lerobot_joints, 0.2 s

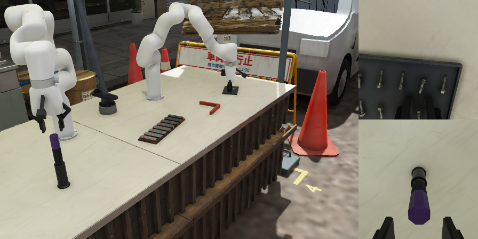R joints 19 -6 -52 116 -5 68 12, 435 -587 257, 0 0 -100, -68 -73 0, 54. L joints -12 26 -34 122 23 38 -30, 408 678 35, -1 0 -100, 52 -86 0, 15. Camera 1492 -1143 757, -58 70 -41, 78 63 -3
{"right_j1.pos": 19.2, "right_j2.pos": -6.2, "right_j3.pos": -51.7, "right_j4.pos": 116.3, "right_j5.pos": -5.0, "right_j6.pos": 67.7, "right_j7.pos": 12.4, "right_grip.pos": 60, "left_j1.pos": -11.7, "left_j2.pos": 26.4, "left_j3.pos": -33.6, "left_j4.pos": 122.5, "left_j5.pos": 23.5, "left_j6.pos": 37.6, "left_j7.pos": -30.2, "left_grip.pos": 16}

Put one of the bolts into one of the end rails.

{"right_j1.pos": 19.2, "right_j2.pos": -6.2, "right_j3.pos": -51.7, "right_j4.pos": 116.3, "right_j5.pos": -5.0, "right_j6.pos": 67.7, "right_j7.pos": 12.4, "right_grip.pos": 60, "left_j1.pos": -12.0, "left_j2.pos": 27.0, "left_j3.pos": -33.1, "left_j4.pos": 122.4, "left_j5.pos": 24.1, "left_j6.pos": 37.1, "left_j7.pos": -30.6, "left_grip.pos": 16}
